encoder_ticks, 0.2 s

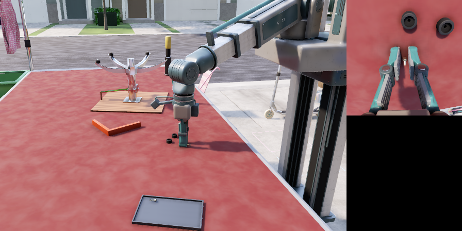R joints -28 73 81 81 1 -73 -128, 570 285 15, -1 2 -100, -40 -92 -1, 12. Torso joints 694. Base. Camera 783 1169 456, -19 -91 -36, -98 20 0
1724,2879,81,81,2060,1214,589,12,694,0,0,2048

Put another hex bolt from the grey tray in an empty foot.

1724,2877,81,81,2060,1216,589,0,694,0,0,2048
